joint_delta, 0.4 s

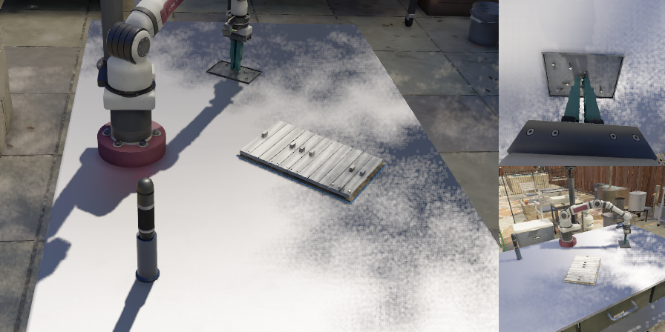R joints -55 66 56 -18 68 -18, 307 445 20, 0 0 -100, -81 58 0, 6. Camera 69 -1439 925, 13 82 -56, 99 -12 7

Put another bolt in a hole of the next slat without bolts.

R500506500504492502494
